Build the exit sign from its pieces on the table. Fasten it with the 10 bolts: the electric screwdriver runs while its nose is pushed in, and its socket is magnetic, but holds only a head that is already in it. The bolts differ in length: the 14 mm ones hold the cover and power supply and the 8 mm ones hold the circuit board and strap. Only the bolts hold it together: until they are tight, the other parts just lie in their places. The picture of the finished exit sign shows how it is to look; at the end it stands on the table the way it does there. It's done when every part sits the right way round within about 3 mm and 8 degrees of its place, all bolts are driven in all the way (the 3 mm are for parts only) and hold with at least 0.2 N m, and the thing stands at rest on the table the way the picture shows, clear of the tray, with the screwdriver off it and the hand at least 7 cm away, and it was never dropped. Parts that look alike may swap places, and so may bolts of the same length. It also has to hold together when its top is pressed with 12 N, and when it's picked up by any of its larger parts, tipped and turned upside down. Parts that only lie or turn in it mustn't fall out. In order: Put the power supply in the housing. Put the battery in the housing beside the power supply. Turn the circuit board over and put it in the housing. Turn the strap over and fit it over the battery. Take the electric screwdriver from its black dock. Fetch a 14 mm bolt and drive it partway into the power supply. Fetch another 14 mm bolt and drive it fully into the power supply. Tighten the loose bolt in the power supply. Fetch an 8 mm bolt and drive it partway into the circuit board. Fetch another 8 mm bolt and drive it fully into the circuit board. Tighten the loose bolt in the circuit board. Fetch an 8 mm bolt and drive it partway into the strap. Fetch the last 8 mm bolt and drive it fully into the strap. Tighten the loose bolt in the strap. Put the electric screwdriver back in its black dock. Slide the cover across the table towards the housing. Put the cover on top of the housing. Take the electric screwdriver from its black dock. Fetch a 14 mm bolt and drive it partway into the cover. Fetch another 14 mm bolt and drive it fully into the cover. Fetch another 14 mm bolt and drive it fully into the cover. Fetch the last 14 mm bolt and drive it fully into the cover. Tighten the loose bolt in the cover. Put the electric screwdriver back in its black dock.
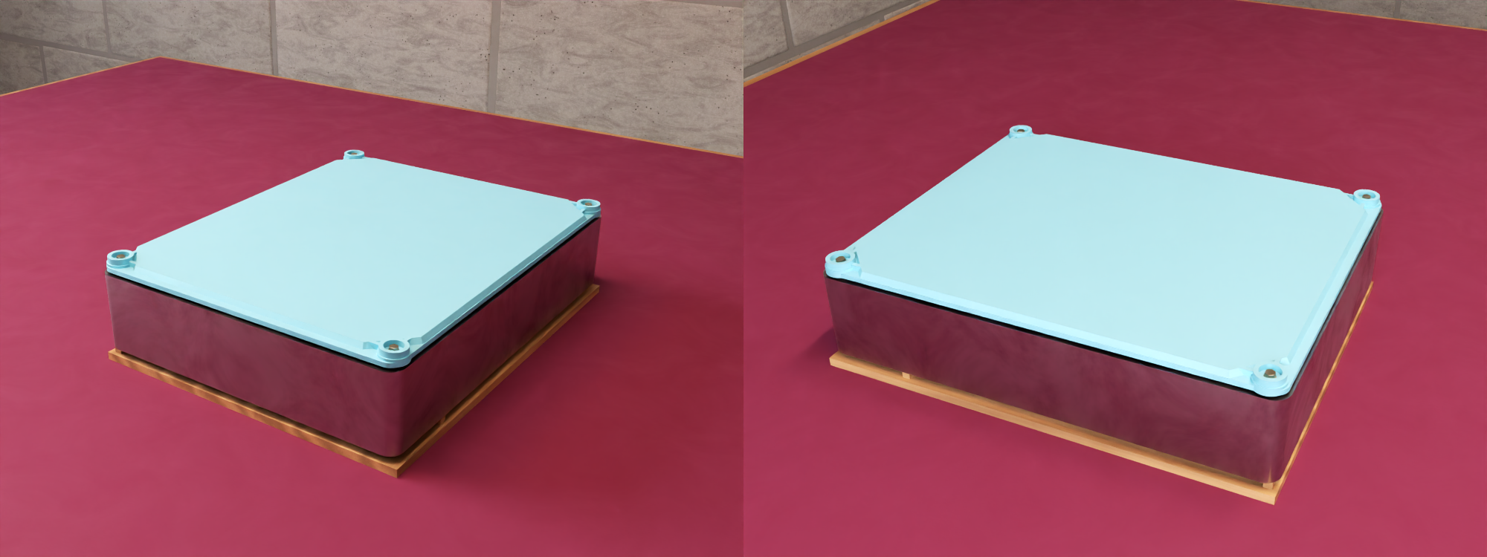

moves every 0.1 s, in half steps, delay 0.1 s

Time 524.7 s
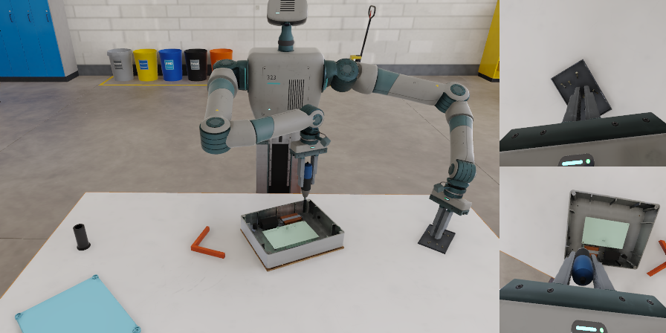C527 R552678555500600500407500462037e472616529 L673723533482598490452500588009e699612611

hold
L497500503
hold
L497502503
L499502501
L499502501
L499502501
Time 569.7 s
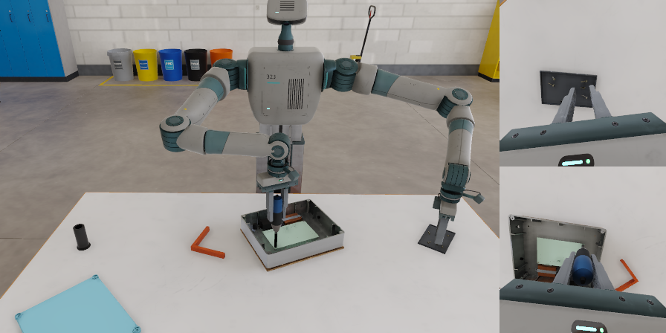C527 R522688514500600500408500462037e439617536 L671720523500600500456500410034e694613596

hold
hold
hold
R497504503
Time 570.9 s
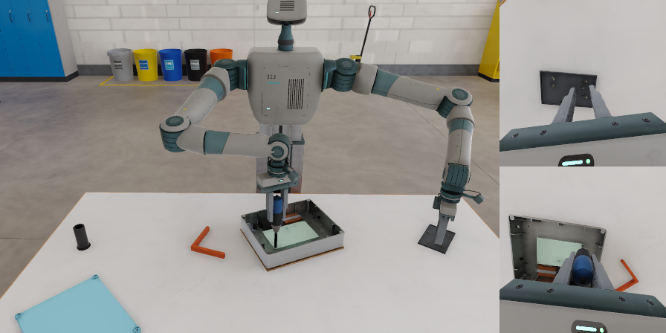C527 R522688514500600500408500462037e439618536 L671720523500600500456500410034e694613596

hold
hold
hold
hold
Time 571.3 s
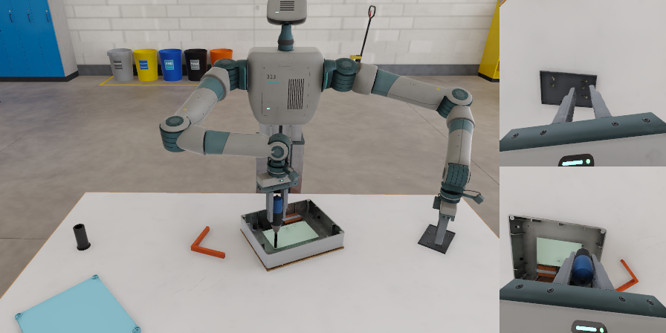C527 R522688514500600500408500462037e439618536 L671720523500600500456500410034e694613596

hold
hold
hold
hold
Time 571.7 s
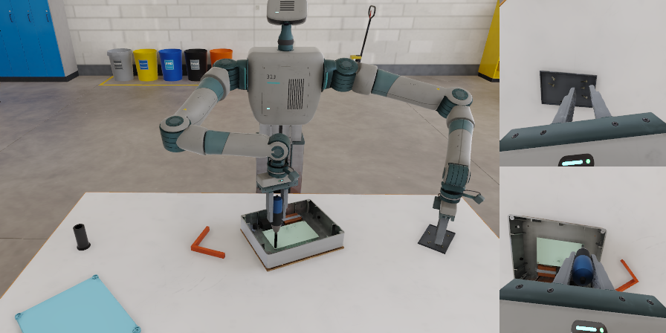C527 R522688514500600500408500462037e439618536 L671720523500600500456500410034e694613596

hold
R497500503
R497496503
hold
R497496503
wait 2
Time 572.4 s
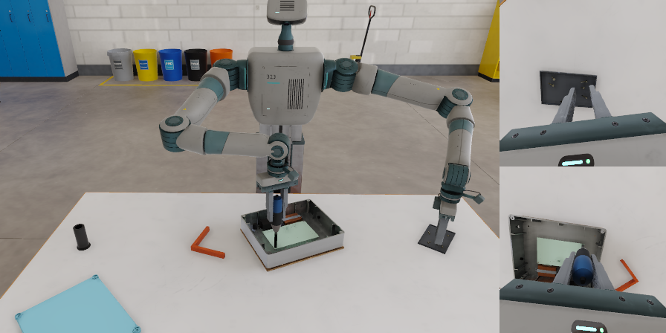C527 R522688514501600500408501462037e439617536 L671720523500600500456500410034e694613596

hold
R499496501
hold
hold
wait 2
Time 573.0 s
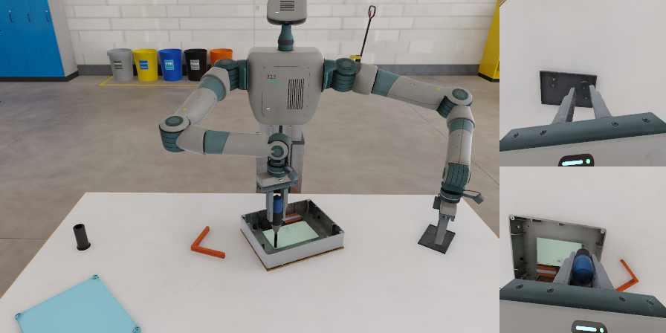C527 R522688514500600500408500462037e439617536 L671720523500600500456500410034e694613596

hold
hold
R499500501
R499506501
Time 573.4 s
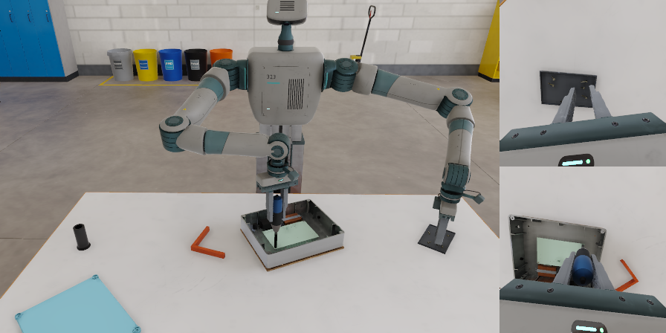C527 R522688514500600500408500462037e439617536 L671720523500600500456500410034e694613596

R497510503
R497510503
hold
hold
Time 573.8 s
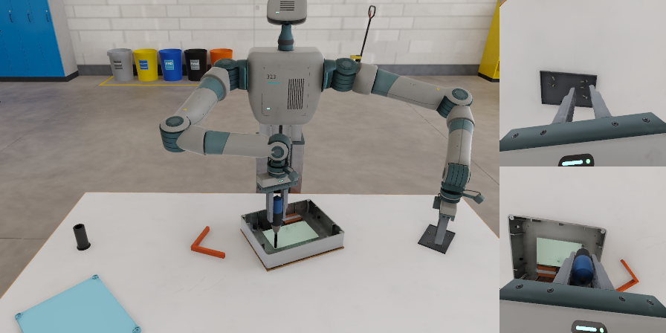C527 R522689514500600500408500462037e439618536 L671720523500600500456500410034e694613596

hold
R497506503
hold
hold
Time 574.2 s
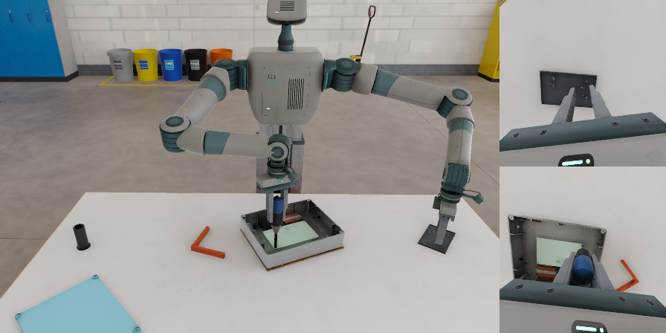C527 R522689514500600500408500462037e439618536 L671720523500600500456500410034e694613596

R499506501
hold
R499506501
R497506503
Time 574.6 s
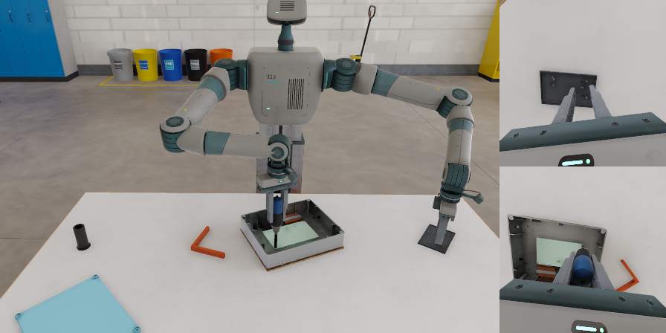C527 R522689514500600500408500462037e439618536 L671720523500600500456500410034e694613596

hold
R497506503
hold
hold
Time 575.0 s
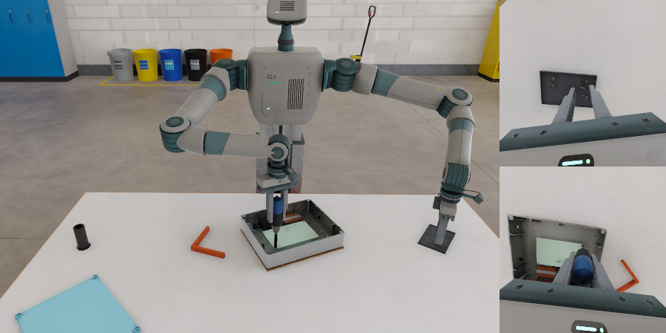C527 R522689514500600500408500462037e439618536 L671720523500600500456500410034e694613596

R497506503
hold
hold
hold
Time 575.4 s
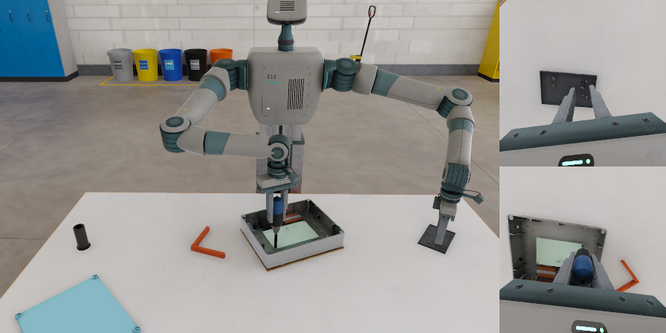C527 R522689514500600500408500462037e439618536 L671720523500600500456500410034e694613596

hold
hold
hold
hold
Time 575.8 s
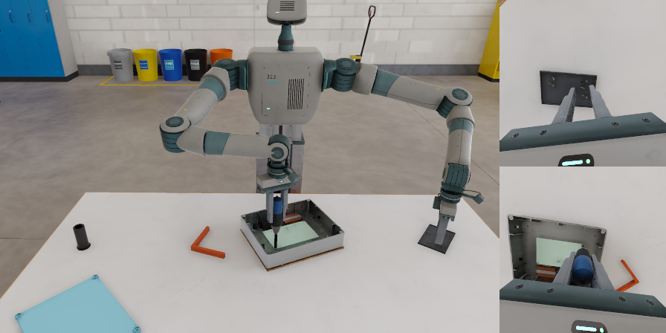C527 R522689514500600500408500462037e439618536 L671720523500600500456500410034e694613596

hold
Re506548511
hold
R497508503
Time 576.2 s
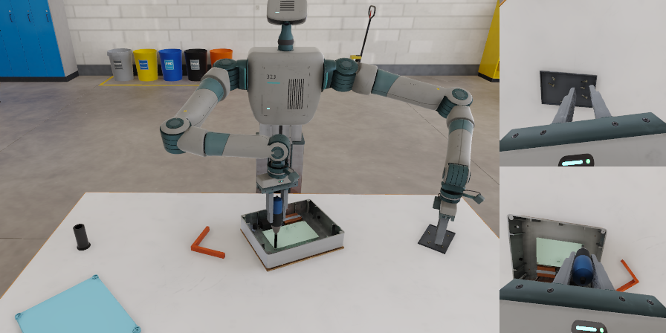C527 R522689514500600500408500462037e439620536 L671720523500600500456500410034e694613596

hold
R497506503
R497502503
R497498503
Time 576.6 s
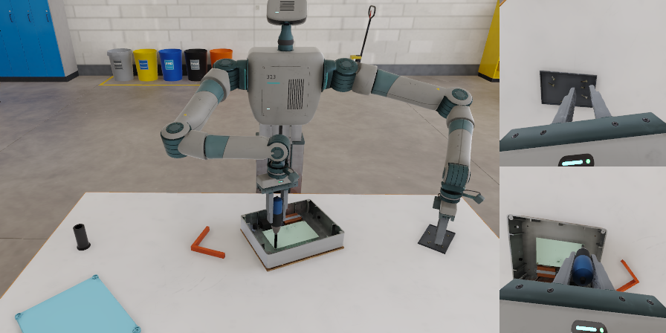C527 R522689514500600500408500462037e440624537 L671720523500600500456500410034e694613596

R497494503
R497492503
R497490503
R497490503
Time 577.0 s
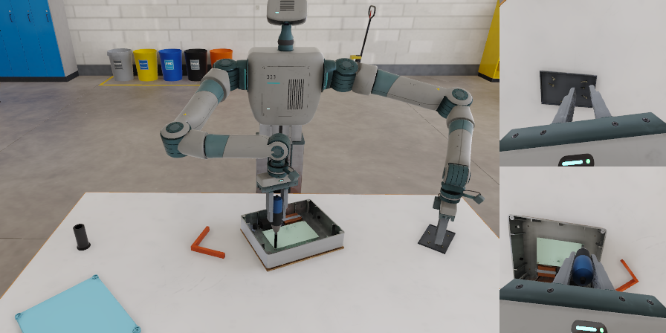C527 R522688514500600500408500462037e439623537 L671720523500600500456500410034e694613596

R497486503
R497482503
R499478504
R500478503
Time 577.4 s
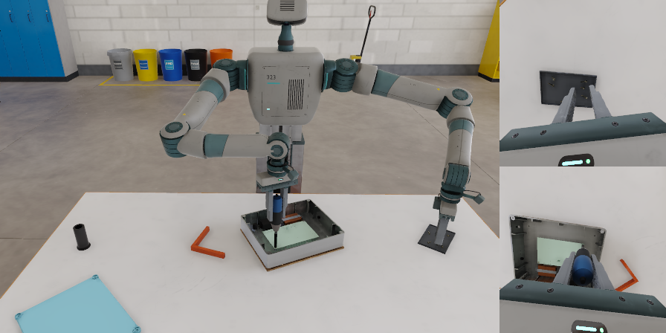C527 R521687514500600500408500462037e439623537 L671720523500600500456500410034e694613596

R500478503
R499474504
R497474506
R496476507
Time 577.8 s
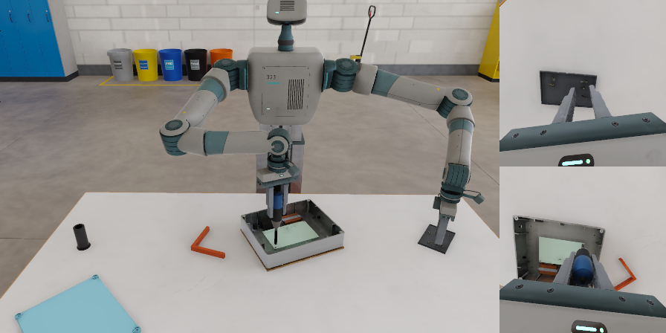C527 R522684515500600500408500462037e439621537 L671720523500600500456500410034e694613596

R496480507
R499482510
R509482520
R523482537
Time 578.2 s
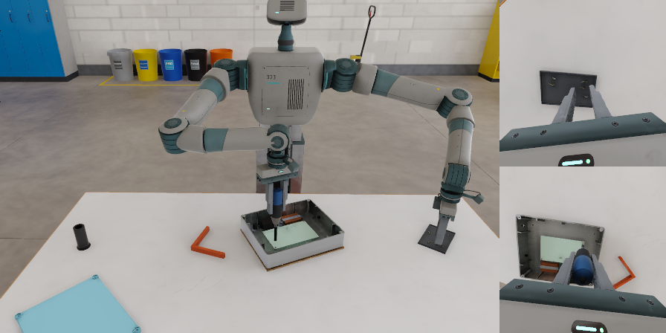C527 R521681516500600500407500462037e439619536 L671720523500600500456500410034e694613596

R544486560
R559492577
R567494589
R567494591
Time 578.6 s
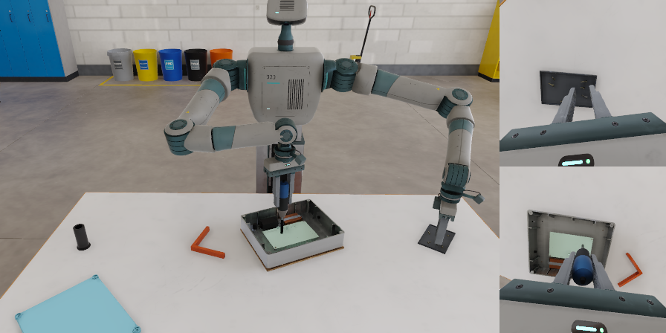C527 R529679525500600499408500462037e443620535 L671720523500600500456500410034e694613596

R566494593
R567496594e576508485
R566498593e580486481
R563498590e580478481
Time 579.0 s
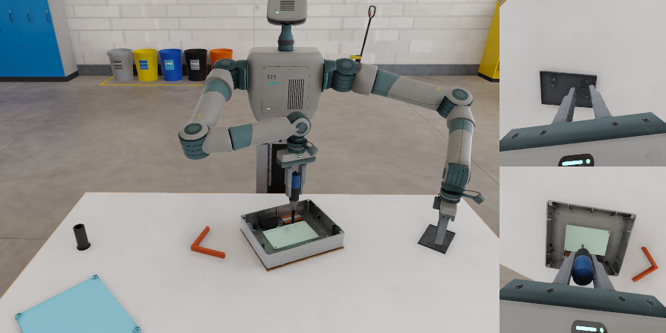C527 R541679541500600499408500462037e455623533 L671720523500600500456500410034e694613596

R553496577
R541496561
R527498541
R516502527
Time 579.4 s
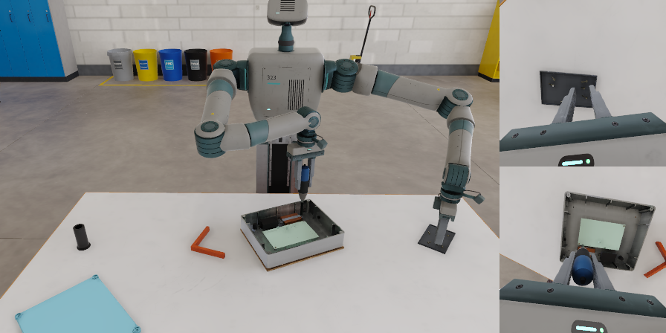C527 R550679553500600499408500462037e467620530 L671720523500600500456500410034e694613596

R507502513
R503502506
hold
hold
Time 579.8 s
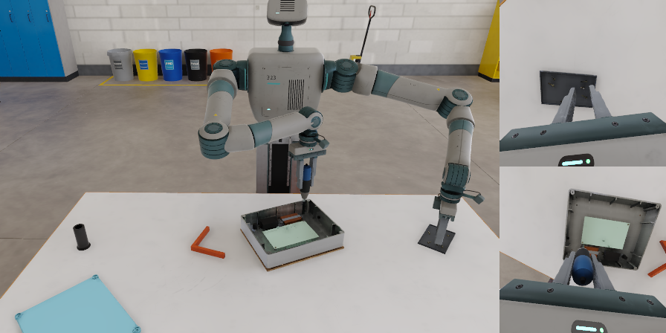C527 R551680555500600500408500462037e471621530 L671720523500600500456500410034e694613596

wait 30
R499498501
R500504500
R501508499
R503512497
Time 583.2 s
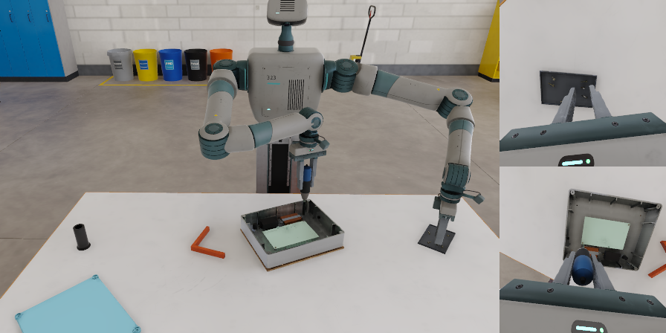C527 R552681555500600500408500462037e471622530 L671720523500600500456500410034e694613596

R503512497
R501514499
R500514500
R499512501
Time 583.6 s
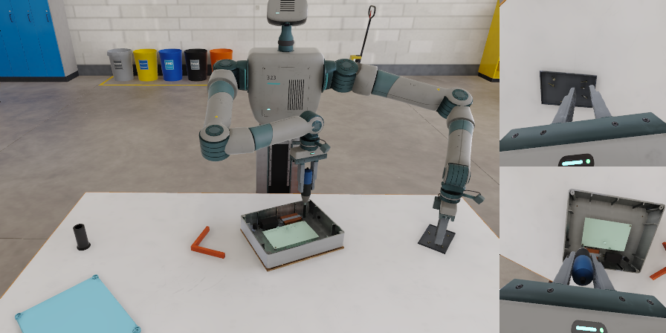C527 R552684554500600500408500462037e471623531 L671720523500600500456500410034e694613596

R497510503
R497508503
R499506501
R499504501
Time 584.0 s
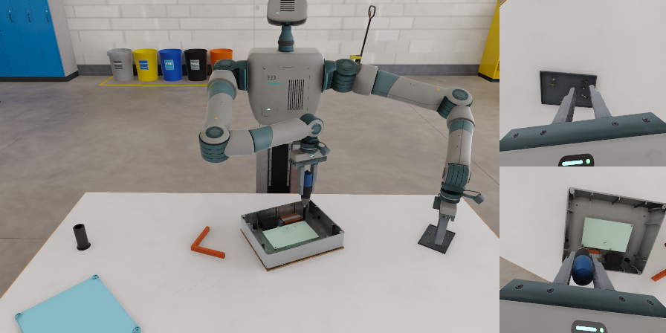C527 R552686554500600500408500462037e471625531 L671720523500600500456500410034e694613596

hold
R497500503
hold
R499498501
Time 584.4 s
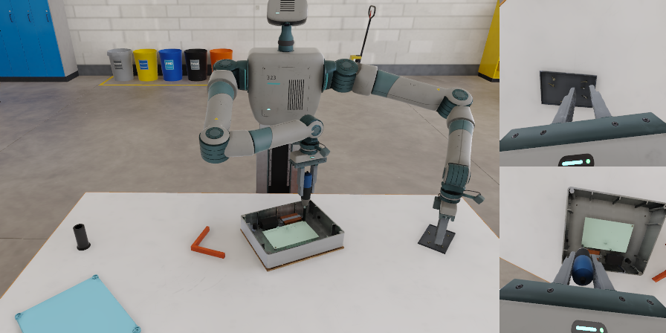C527 R552687554500600500408500462037e471626531 L671720523500600500456500410034e694613596

R499498501
hold
hold
hold
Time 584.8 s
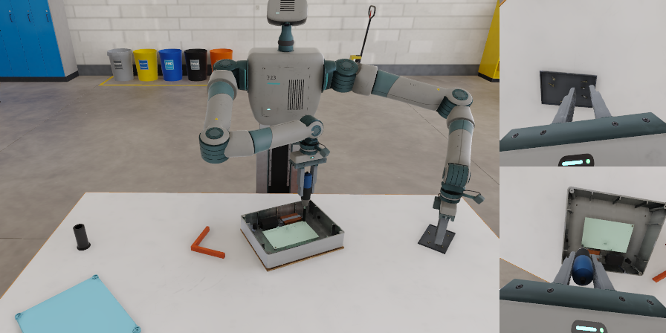C527 R552688554500600500408500462037e470626531 L671720523500600500456500410034e694613596

hold
hold
hold
hold
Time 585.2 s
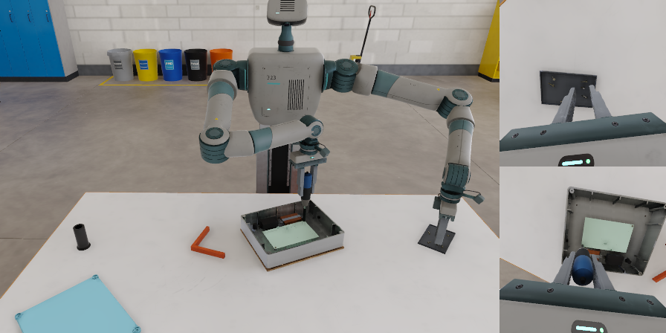C527 R552688554500600500408500462037e470626531 L671720523500600500456500410034e694613596

hold
hold
R499498501
R500502503
R500504503
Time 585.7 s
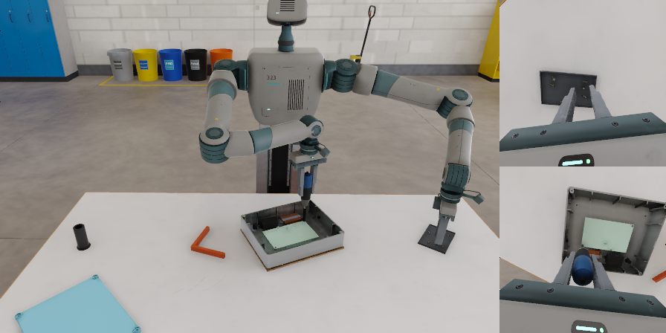C527 R552688554500600500408500462037e470626531 L671720523500600500456500410034e694613596

hold
R499504504500500500500
R500504503
R499504504
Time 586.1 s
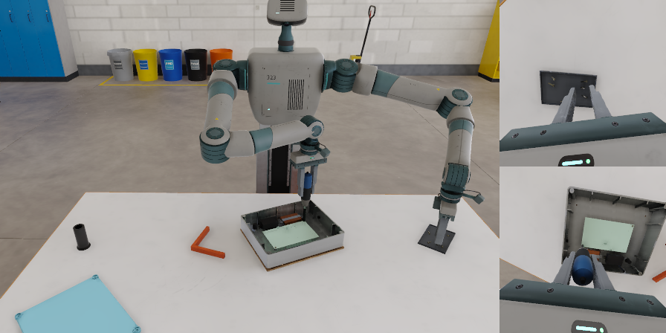C527 R552688554500600500408500462037e471626532 L671720523500600500456500410034e694613596

hold
R497504503
R496504501
hold
